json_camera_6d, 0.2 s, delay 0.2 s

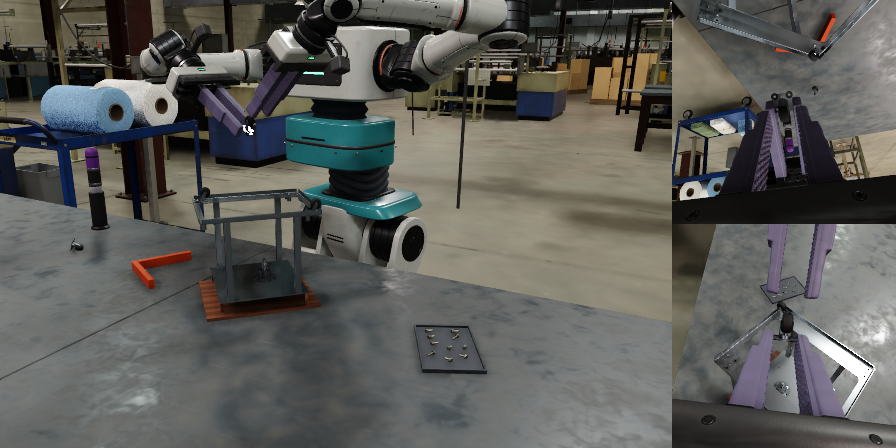R -180 -187 1102, 65 69 -32, -61 22 -76, 23. L -140 -215 1061, -56 56 61, -61 23 -76, 26. Base. Camera 459, 0 -96 -29
{"right": {"position": [-0.180, -0.187, 1.102], "rotation": [0.447, -0.692, -0.566, -0.612, 0.225, -0.758], "gripper": 0.023}, "left": {"position": [-0.140, -0.215, 1.061], "rotation": [0.562, 0.799, -0.212, -0.609, 0.226, -0.760], "gripper": 0.026}, "base": [0.000, 0.000, 0.000]}

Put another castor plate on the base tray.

{"right": {"position": [-0.180, -0.187, 1.102], "rotation": [0.447, -0.692, -0.566, -0.612, 0.225, -0.758], "gripper": 0.000}, "left": {"position": [-0.152, -0.205, 1.075], "rotation": [0.576, 0.788, -0.218, -0.599, 0.225, -0.768], "gripper": 0.026}, "base": [0.000, 0.000, 0.000]}
